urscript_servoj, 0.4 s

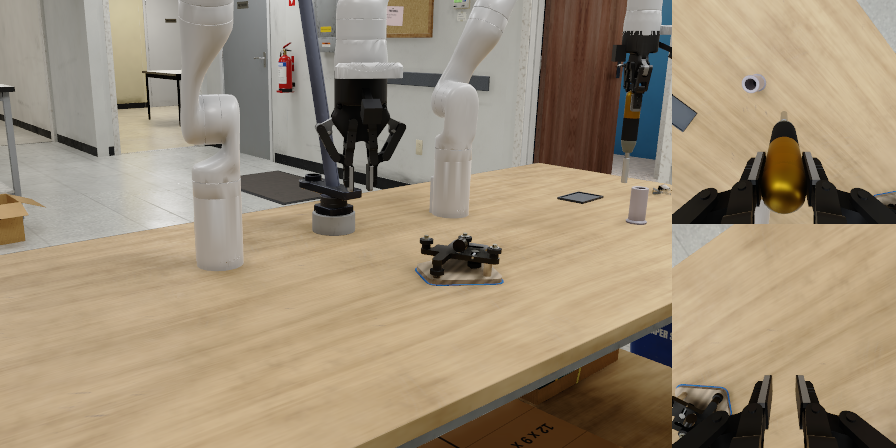R joints -22 20 -33 99 12 65 135, 461 -305 1001, 0 0 -100, -49 -87 0, 22. L joints -75 25 -65 91 -157 -79 143, 403 538 1062, 0 0 -100, 71 -71 0, 33. Camera 1216 -934 1189, -76 59 -26, 61 79 0
servoj([-0.3770, 0.3470, -0.5818, 1.7284, 0.2049, 1.1279, 2.3576]) # right
rq_move(191) # right
servoj([-1.3095, 0.4397, -1.1262, 1.5809, -2.7426, -1.3770, 2.5006]) # left
rq_move(156) # left

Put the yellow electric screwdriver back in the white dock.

servoj([-1.3945, 0.5588, -1.1369, 1.4600, -2.6377, -1.4392, 2.6102]) # left
rq_move(254) # left
